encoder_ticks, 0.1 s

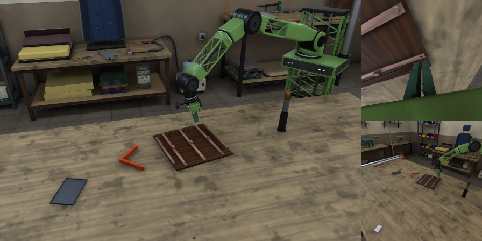R joints 12 69 60 5 63 -163, 1042 -183 39, -19 11 -98, -51 -86 0, 6. Torso joints 700. Base. Camera 2155 711 874, -64 -58 -50, -67 74 -1
2180,2832,2726,2101,2770,188,6,700,0,0,2048

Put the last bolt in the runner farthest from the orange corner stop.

2180,2833,2728,2102,2766,186,0,700,0,0,2048
